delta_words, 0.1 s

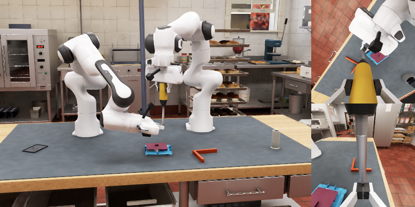R 27 433 1556, 96 18 23, 23 1 -97, 2. L 37 254 1559, -1 100 -1, -74 0 67, 37. Camera 612, 0 20 98, 100 0 0

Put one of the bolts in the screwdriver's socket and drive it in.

R up 2 tipnear 1 tipleft 1 close 2 L right 0 tipaway 0 close 10
